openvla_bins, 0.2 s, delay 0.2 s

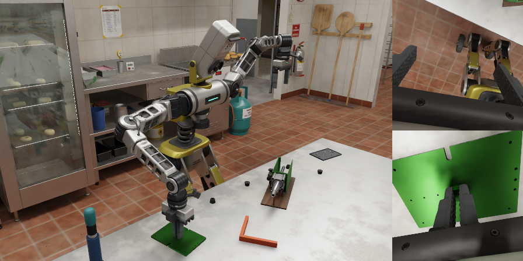R -64 370 1224, 0 94 35, 79 22 -58, 7. L 420 -234 1708, 0 94 35, -64 27 -72, 110. Base. Camera 798, -1 -94 -35

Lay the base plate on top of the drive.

131 115 127 128 117 124 0 128 128 128 128 128 128 255 128 128 128
